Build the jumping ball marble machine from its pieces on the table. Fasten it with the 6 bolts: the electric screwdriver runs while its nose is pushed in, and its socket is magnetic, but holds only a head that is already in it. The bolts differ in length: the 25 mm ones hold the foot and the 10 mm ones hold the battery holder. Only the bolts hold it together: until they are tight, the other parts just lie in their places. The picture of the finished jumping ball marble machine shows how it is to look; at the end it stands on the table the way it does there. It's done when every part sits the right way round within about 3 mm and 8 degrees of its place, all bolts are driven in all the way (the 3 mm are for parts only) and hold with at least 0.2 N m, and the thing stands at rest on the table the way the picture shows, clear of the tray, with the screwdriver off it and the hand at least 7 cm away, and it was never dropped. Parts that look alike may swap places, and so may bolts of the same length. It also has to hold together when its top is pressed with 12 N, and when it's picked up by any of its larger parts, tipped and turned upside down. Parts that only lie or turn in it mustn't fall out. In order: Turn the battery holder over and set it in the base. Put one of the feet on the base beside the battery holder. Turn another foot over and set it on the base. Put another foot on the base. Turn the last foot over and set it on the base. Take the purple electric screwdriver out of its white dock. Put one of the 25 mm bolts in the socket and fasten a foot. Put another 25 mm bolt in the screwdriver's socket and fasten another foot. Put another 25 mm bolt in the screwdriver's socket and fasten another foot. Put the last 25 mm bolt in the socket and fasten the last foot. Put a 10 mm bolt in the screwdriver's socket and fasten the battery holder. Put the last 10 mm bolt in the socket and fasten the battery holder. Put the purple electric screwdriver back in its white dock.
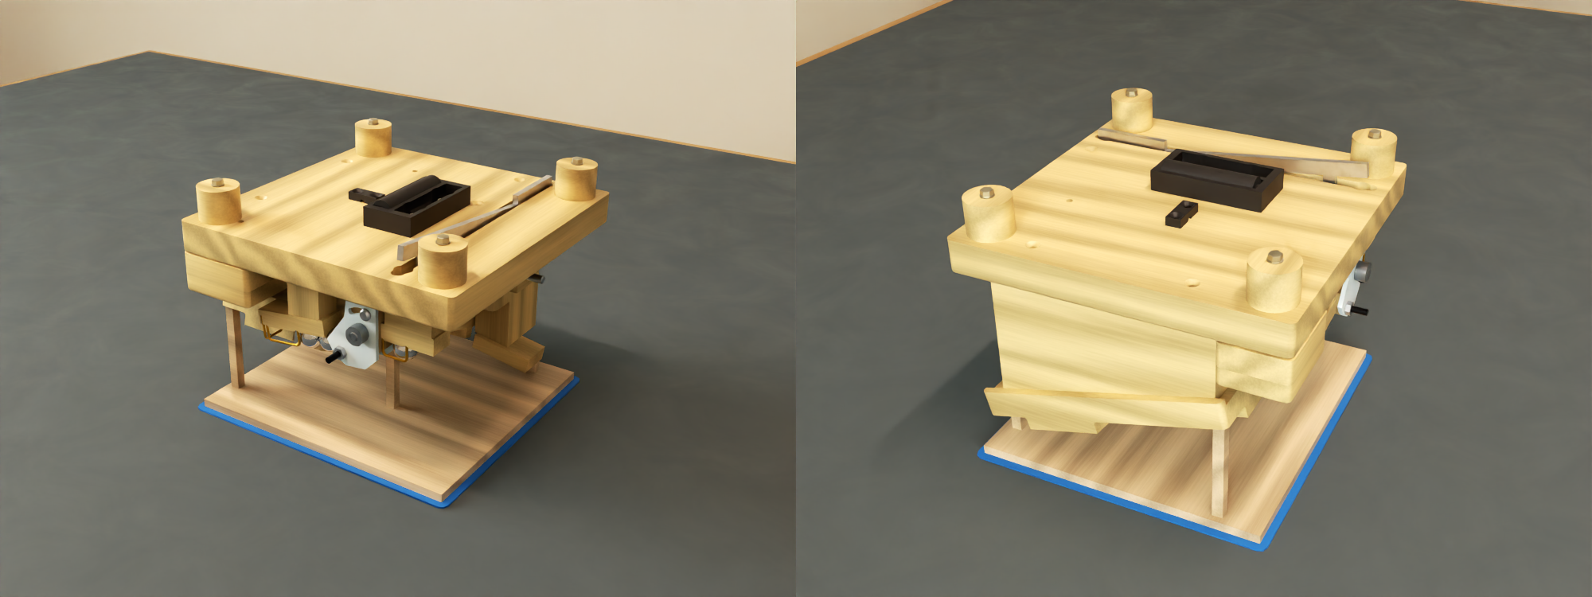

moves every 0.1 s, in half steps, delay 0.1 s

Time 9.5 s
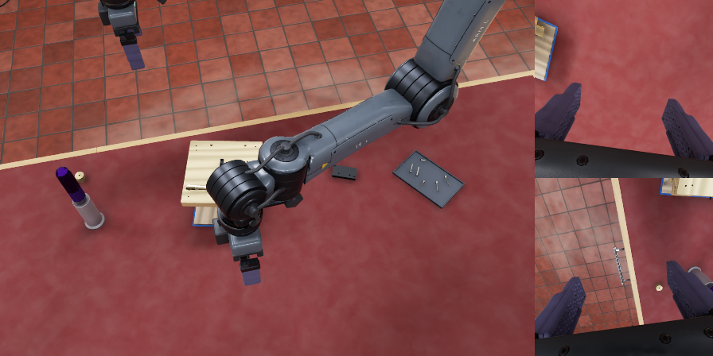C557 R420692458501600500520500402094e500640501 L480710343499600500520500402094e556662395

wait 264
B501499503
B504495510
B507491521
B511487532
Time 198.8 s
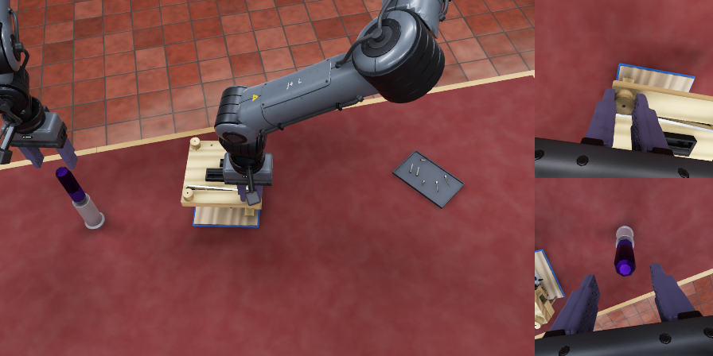C557 R383707395501600499400501506059e380605461 L480737392499600502400499505022e536621373

R498534501
R498548501500496500500 L500500500
R499558498 L502490499
R502566499 L504482501498496501500
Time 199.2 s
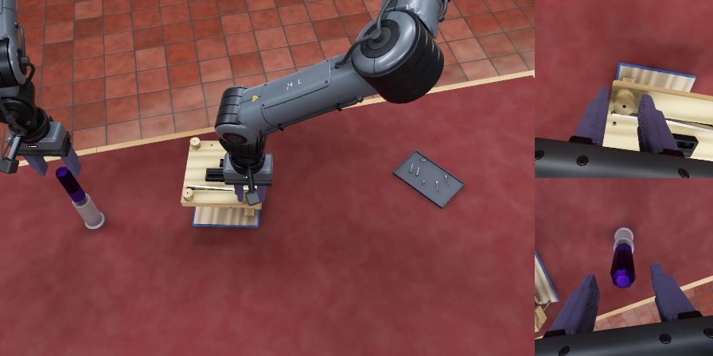C557 R382717396501600499400501504059e382611459 L480737392499600502400499505035e536621373

R502564499 L514474504500488500500
R500558500 L530468507500478500500
R502546499 L552470510500462500503e552484485
R503534501 L571482512502446499496
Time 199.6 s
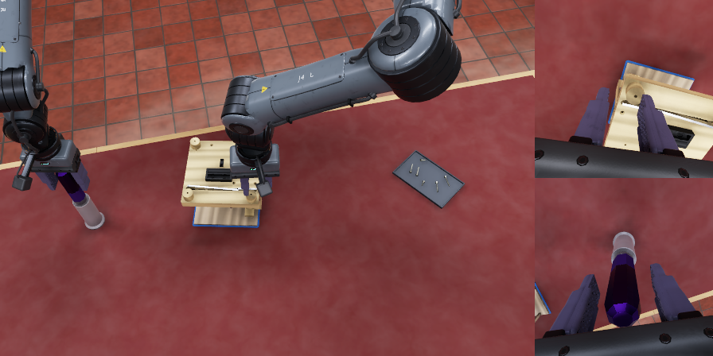C557 R383731395501600499400501504059e386619456 L489730394498600502402499482035e544617370

R501520502 L583496515502432499500
R497510499500500500460 L590508519500426500493
R497504499500500500460 L593514520500424500500e590516506
R500502500500500500460 L595518520502422499500
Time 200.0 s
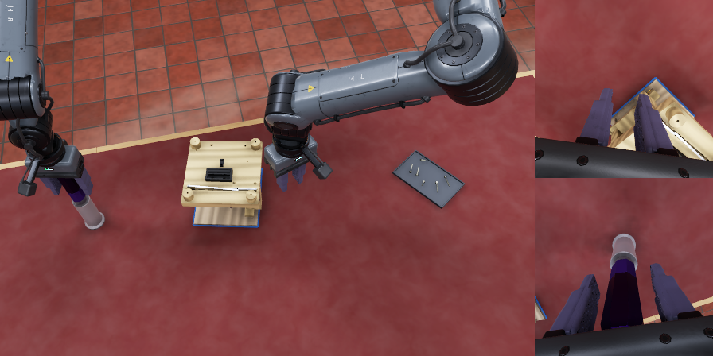C557 R382733395501600499400501503059e387621455 L508732397498600501427499432028e564620370

L594522518502424499500
R501500502500500500460 L596526517502424499496
R500500500500500500460 L599526518500422500500e596510530
R500500500500500500490 L597528519500422500500
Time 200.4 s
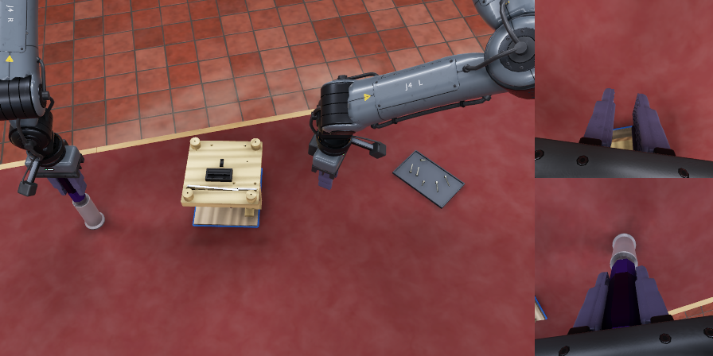C557 R382733396501600499400501504029e387621456 L527737400498600501471500404024e585623375

R500500500500500500490 L593530520500424500500
R500500500500500500490 L593530522502424499496
L592530523502424499500
L593530520500424500500e570490547
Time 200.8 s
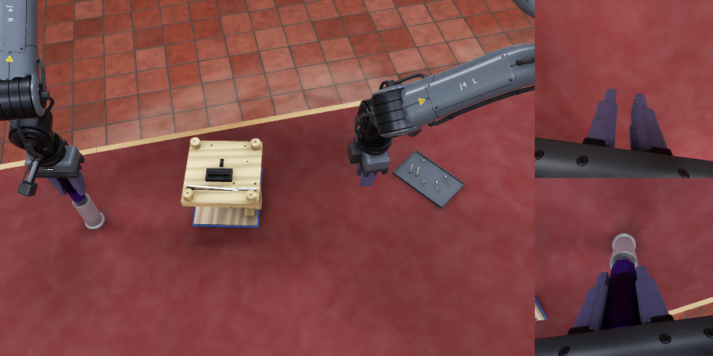C557 R382733396501600499400501503029e387621456 L550744404498600500536501407020e605624385

L597530519500424500500
L599530518500424500496
L597530519500424500500
L594528518500424500500
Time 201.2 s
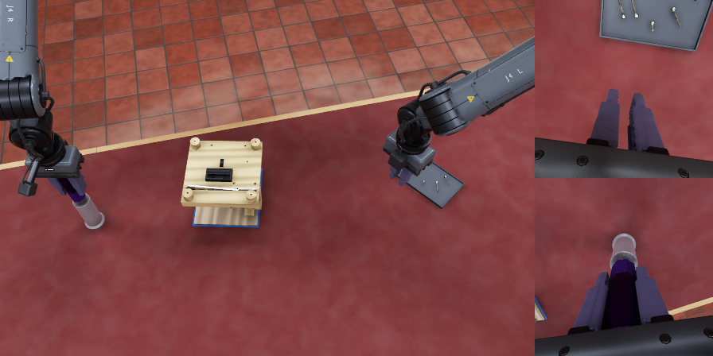C557 R382733396501600499400501504029e387621456 L572751408499600499582501442016e618621396

L594526518500426500500
L590526517500430500496
L571526512500442500500
L551522509500458500500
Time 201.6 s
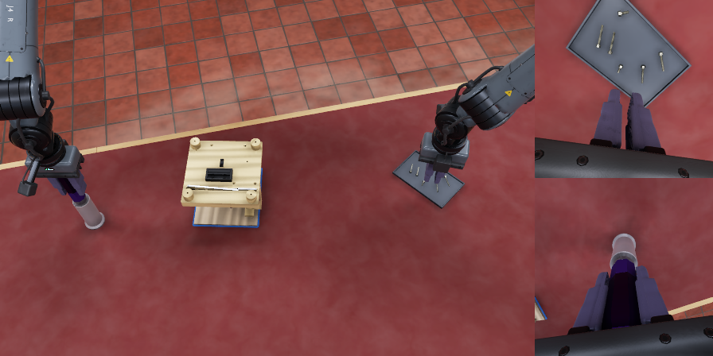C557 R382733396501600499400501504029e387621456 L590756411499600499599500487012e625618402

L528518503500476500500
L511512501500490500500
L503506501
hold
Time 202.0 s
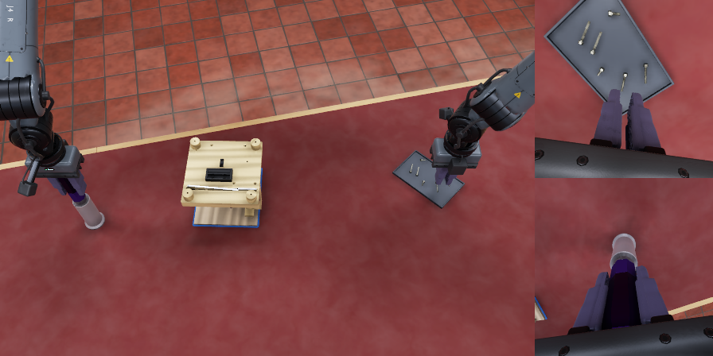C557 R382733396501600499400501504029e387621456 L593758411500600499600500495012e625619403

L500500500500500500500
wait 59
R500498500 L498502501
R500492500 L498508501
R498480501e494480500 L500516500
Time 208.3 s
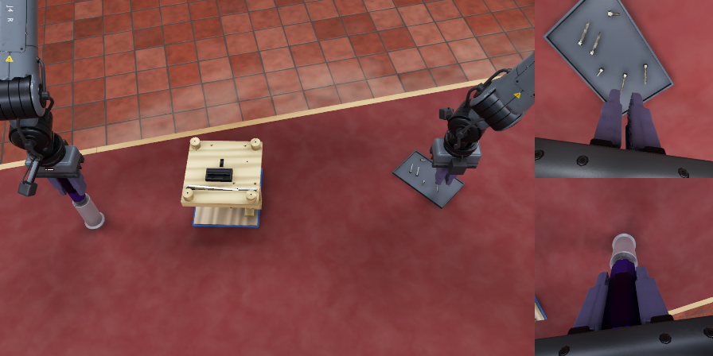C557 R382733396501600499400501503029e387621456 L593759411500600499600500495012e625620403

R498466501 L500526500
R497452499 L497532499
R499442498 L496532499
R499434496 L496526499
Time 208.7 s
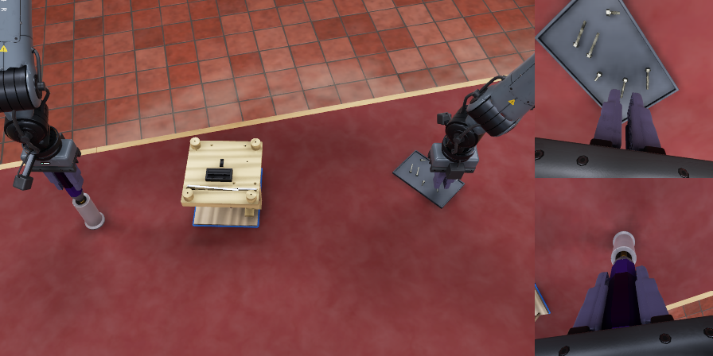C557 R382725396501600499400501503029e383614458 L593765411500600499600500495012e621625401

R499430498 L498518501
R502430499 L500512500
R511436501
R521442501500504500500
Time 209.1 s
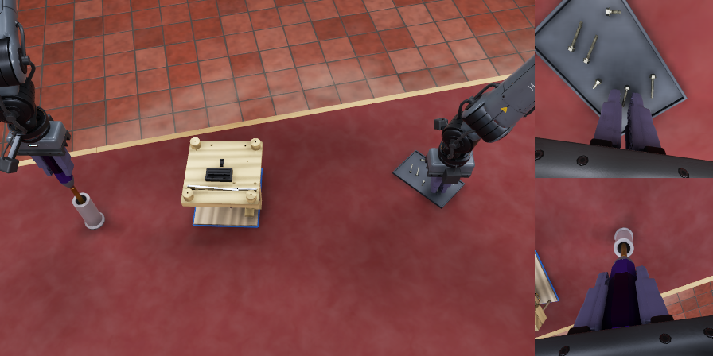C557 R383710396501600499400501504029e380605461 L592768411500600499600500495012e620628400

R545452502500506500500
R566460504502508499500
R585470504502510499500
R594476503500512500500
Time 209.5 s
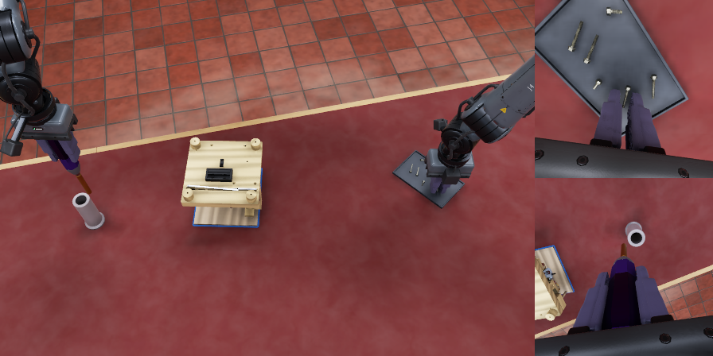C557 R397699396501600499400501510029e379602461 L592768411500600499600500495012e620628400

R596476504500514500500
R596474504500514500500
R596474504500512500500e524486469 L500500500
R596474504500512500500e531464460
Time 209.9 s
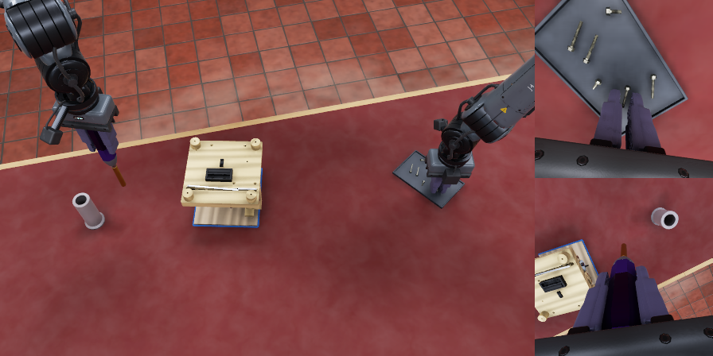C557 R416695397500600499402500519029e383601455 L592768411500600499600500495012e619628400

R596474504502512499500e540454455
R597474502501512497500e545468456
R599474506500512500500e547470457
R599472506500514500500e552468458
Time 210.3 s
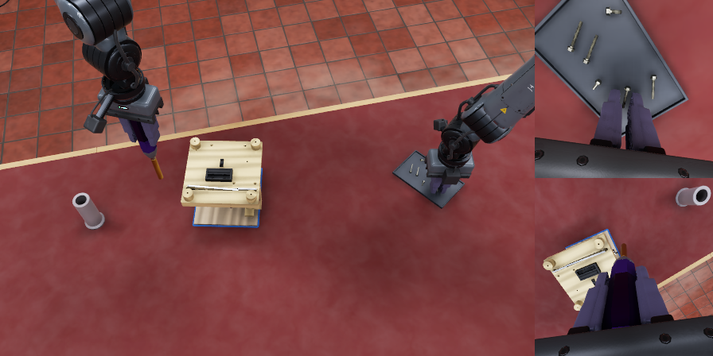C557 R437689398500600499404501528029e393592446 L592768411500600499600500495012e619627400

R596474504500514500500e554474459
R593470501500512500500e561466461
R592470499500512500500
R590474504500512500500e559486468
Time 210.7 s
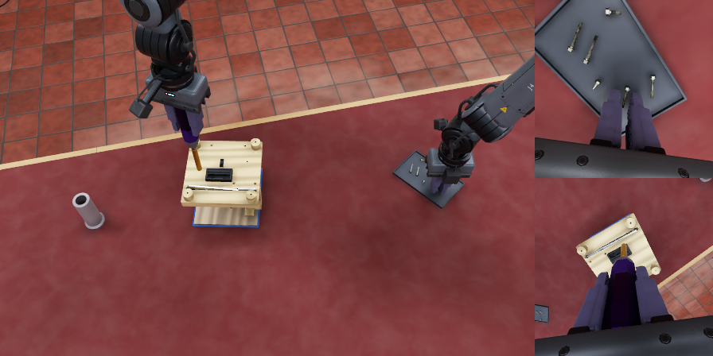C557 R458684399500600499407500537029e406587437 L592769411500600499600500495012e620628400

R584474506499510498500e558480473
R571478506499510498500e556470479
R550484505
R528490503500504500500
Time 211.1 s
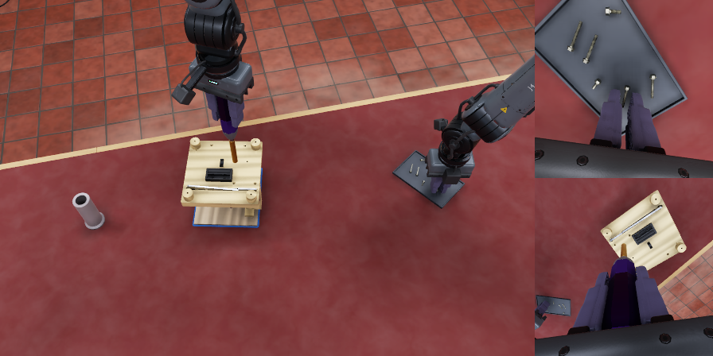C557 R476679400500600499411501545029e417582432 L592768411500600499600500495012e620628401

R513494500
hold
R500500500
hold
hold
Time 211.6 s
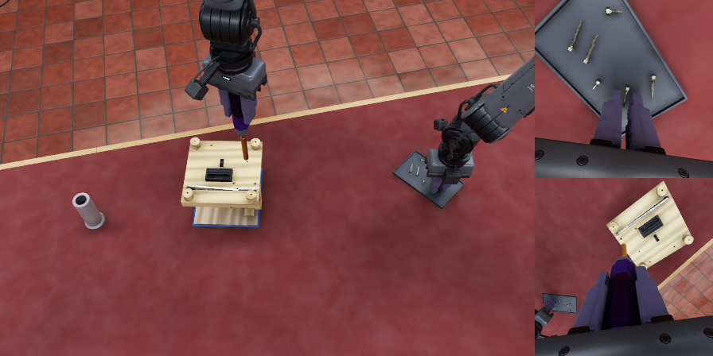C557 R478678400500600499411501546029e418582431 L592768411500600499600500495012e620628401

hold
L499504498
L499508498
L499508498
hold
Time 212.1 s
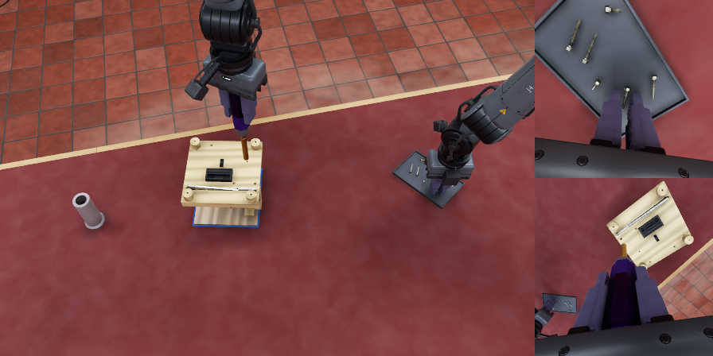C557 R478678400500600499411501546029e418582431 L592769411500600499600500495012e619629400

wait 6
L500500500
L500496500500500500495
hold
hold
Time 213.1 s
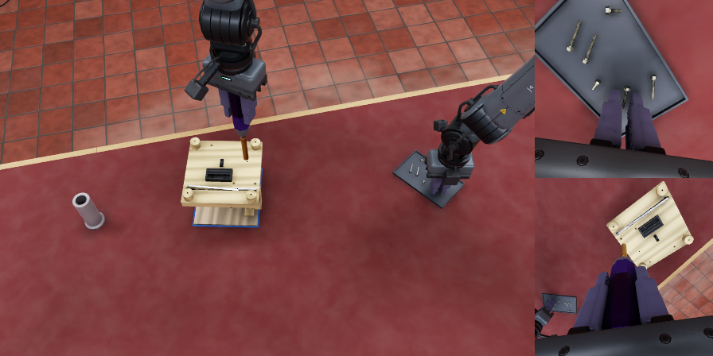C557 R478678400500600499411501546029e418582431 L592769411500600499600500495011e620628400

L499500498
hold
R500498500
hold
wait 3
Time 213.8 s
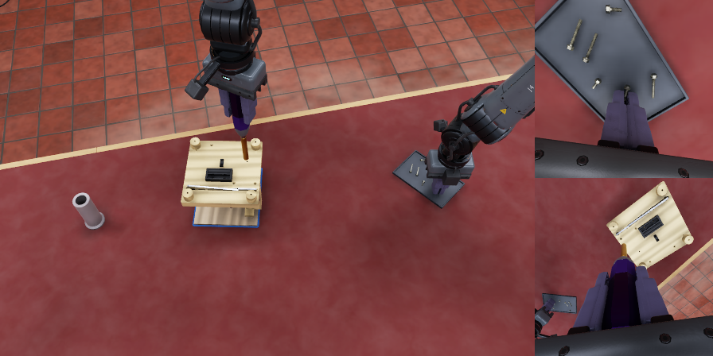C557 R478678400500600499411501546029e418582431 L592769411500600499600500495003e620628400

L501502502500500500495
hold
hold
hold
hold
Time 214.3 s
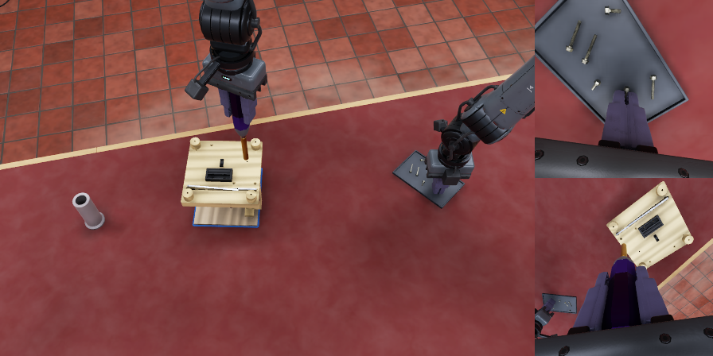C557 R478678400500600499411501546029e418582431 L592769411500600499600500495002e619628400

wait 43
L500498500
L500490500
L497482499499502503500
L491474499499514504500
L480468498501530508500
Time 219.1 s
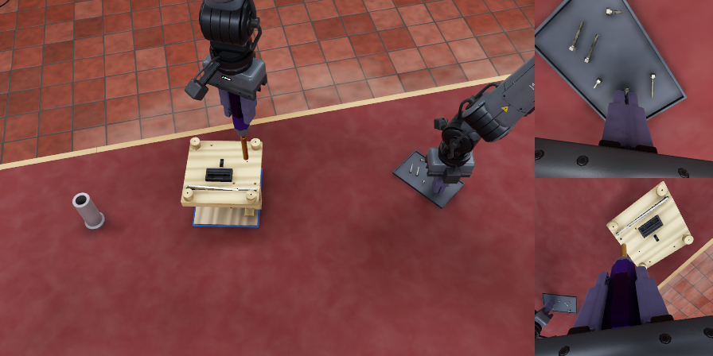C557 R478678400500600499411501546029e418582431 L592766411499600499600501493002e621625401

L463466495499550515500
L447466492497568522500
L438468491494580525500
L436472489488586529500
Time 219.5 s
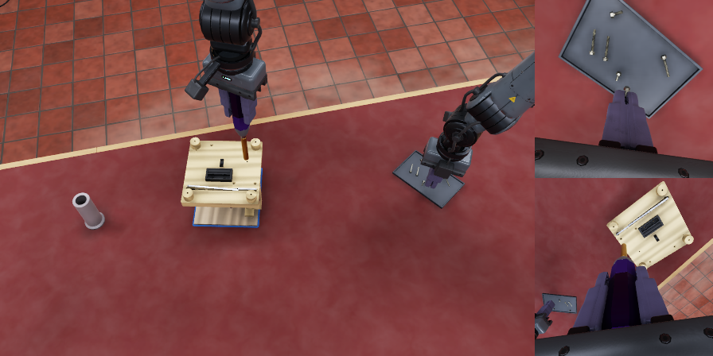C557 R478678400500600499411501546029e418582431 L582759410486599500587513452002e624620402

L434472490483588531500
L432472493479588532500
L434472492474586531500
L434472492468584531500
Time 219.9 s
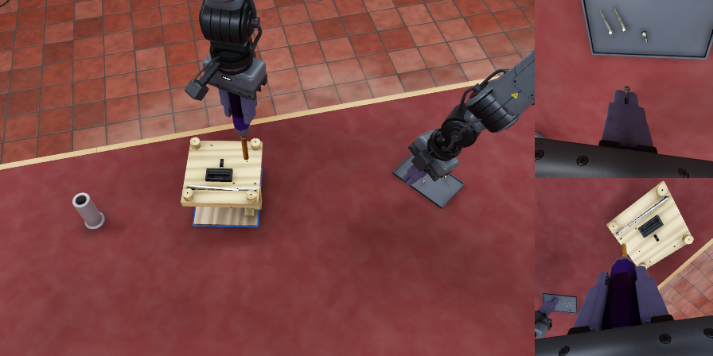C557 R478678400500600499411501546029e418582431 L565751408462592504527516405002e625618402

L434472492464582533500
L432472493461580534500
L432470491456578533500
L432468491452574534500
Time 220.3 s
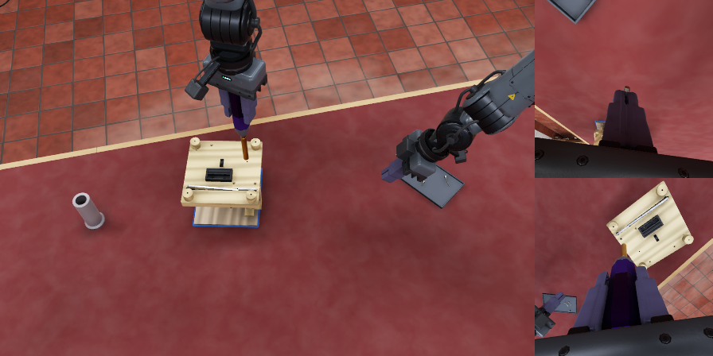C557 R478678400500600499411501546029e418582431 L552746407445583507473490404002e624619401

L432466491448570534500
L434468490444568535500e482510483
L434470492442566536500
L434472490438562535500e484520490
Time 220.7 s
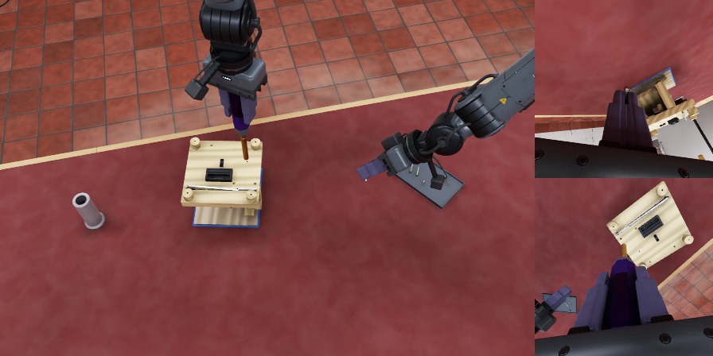C557 R478678400500600499411501546029e418582431 L537738406429570510439445443002e620621398

L434474492434558536500
L437478493432554537500
L434480490428550536500
L431484489426546537500
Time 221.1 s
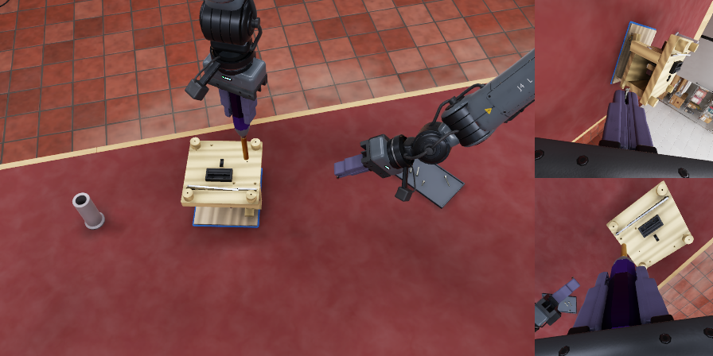C557 R478678400500600499411501546029e418582431 L522732405415551512450414515002e615628395

L431486489424542537500
L433486488422538538500
L434486490419532537500e448542483
L434488492418528537500
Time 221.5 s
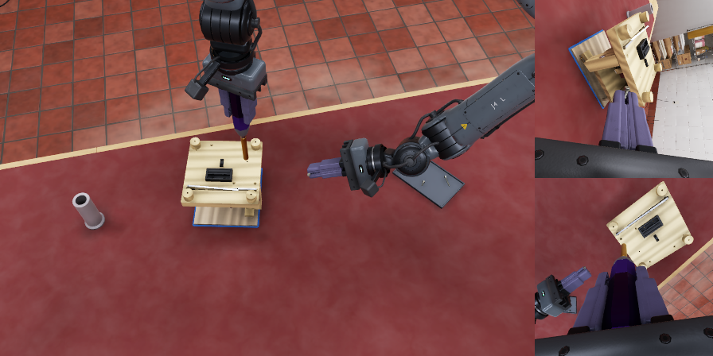C557 R478678400500600499411501546029e418582431 L509730403407535513482427566002e605637392

L434488490418524537500
L432488493421518536500
L431492495435512532500
L432496499449508523500
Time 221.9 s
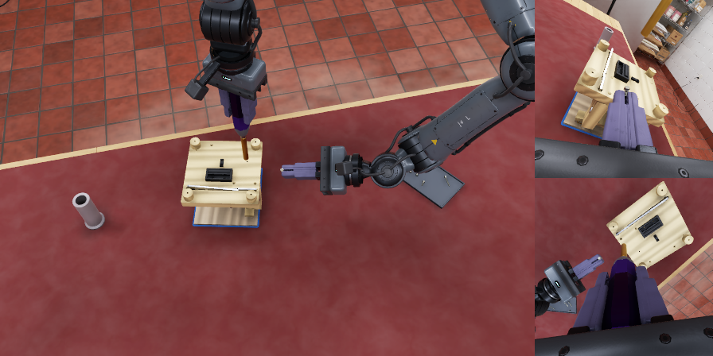C557 R478678400500600499411501546029e418582431 L494728401402516514510478597002e593648391

L437500501467504515500
L446504503484500507500
L463506504
L477502501
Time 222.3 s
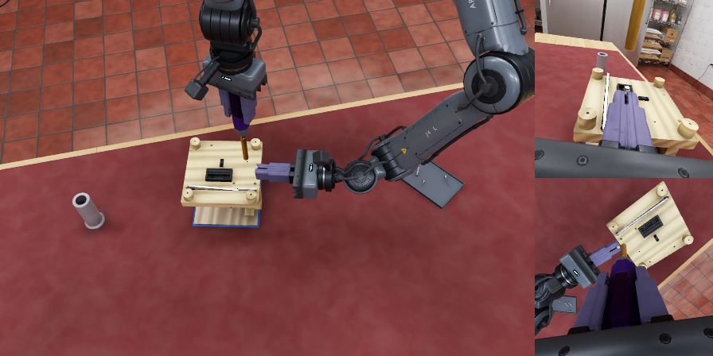C557 R478678400500600499411501546029e418582431 L481728401401509513513500599002e584653392

L491500499
hold
hold
hold
L500500500
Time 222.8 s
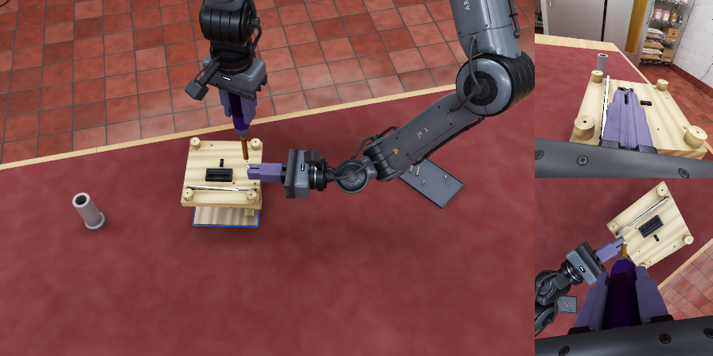C557 R478678400500600499411501546029e418582431 L479729402401509513513500599002e583654392

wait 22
R501506502
R503518503
R504530505
R504536505
R503530503
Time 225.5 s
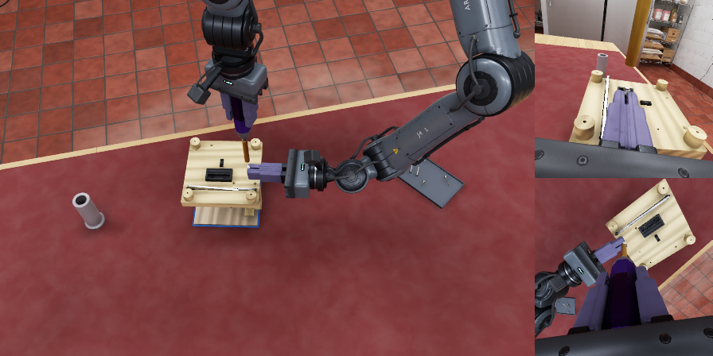C557 R479683401500600499411501546029e419586430 L479729402401509513513500599002e583654392

R501516502
R501504502
hold
hold
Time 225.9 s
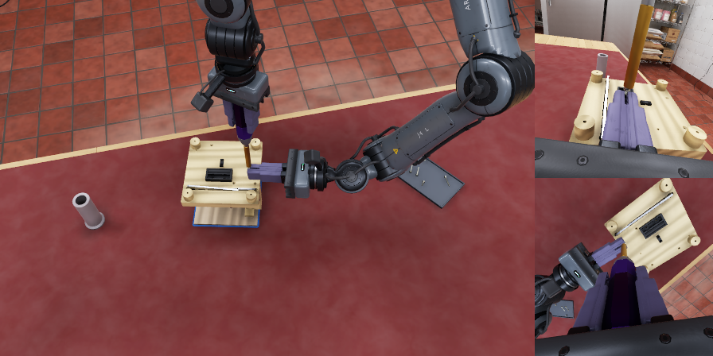C557 R479687402500600499411501546029e419588430 L479729402401509513513500599002e583654392

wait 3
R499500498
R497512499
R496524499
R496520499
